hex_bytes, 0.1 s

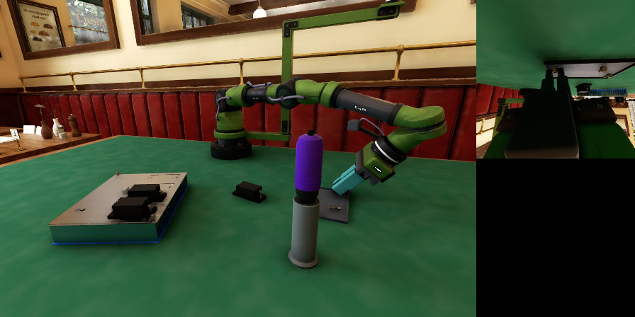R 246 258 535, -52 77 37, -41 15 -90, 11. Camera 283, -1 31 95, 100 4 0

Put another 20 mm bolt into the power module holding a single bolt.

7E08027CE800800800FFF
